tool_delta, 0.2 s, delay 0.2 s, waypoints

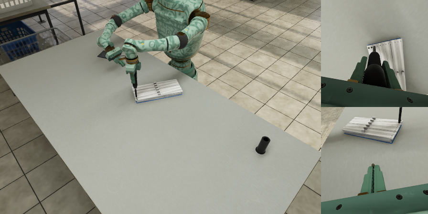R -268 873 1322, 64 57 -52, -63 0 -78, 2. L -162 800 1056, 0 100 -1, 18 1 98, 34. Base. Camera 965, -1 70 72, 100 1 0

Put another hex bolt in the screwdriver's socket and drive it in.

R512507514503509498498 L499500504500500501491 B500499500
